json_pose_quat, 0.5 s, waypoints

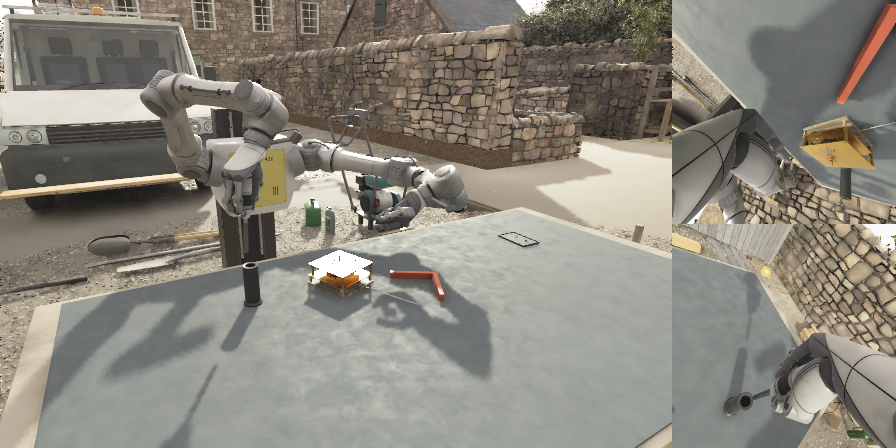R 696 -210 255, -11 -1 -99, 51 -86 -5, 21, tips 16 32 133, 26 69 134, 7 69 134, -11 46 61. L 678 187 145, 3 -100 -9, 64 -5 77, 9, tips 16 -32 134, 16 -69 135, 7 -47 80, -11 -44 71. Base. Camera 1633 -456 549, -84 43 -33, 46 89 -1
{"right": {"position": [0.696, -0.210, 0.255], "rotation": [0.010, -0.963, -0.265, 0.053], "gripper": 0.021, "thumb": [0.016, 0.032, 0.133], "index": [0.026, 0.069, 0.134], "middle": [0.007, 0.069, 0.134], "ring": [-0.011, 0.046, 0.061]}, "left": {"position": [0.678, 0.187, 0.145], "rotation": [0.639, 0.691, 0.259, -0.218], "gripper": 0.009, "thumb": [0.016, -0.032, 0.134], "index": [0.016, -0.069, 0.135], "middle": [0.007, -0.047, 0.080], "ring": [-0.011, -0.044, 0.071]}, "base": [0.000, 0.000, 0.000]}

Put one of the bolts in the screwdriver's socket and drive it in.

{"right": {"position": [0.696, -0.210, 0.276], "rotation": [0.011, -0.963, -0.264, 0.053], "gripper": 0.006, "thumb": [0.009, 0.056, 0.124], "index": [0.024, 0.060, 0.132], "middle": [0.007, 0.060, 0.130]}, "left": {"thumb": [0.016, -0.033, 0.135], "index": [0.015, -0.069, 0.136]}}
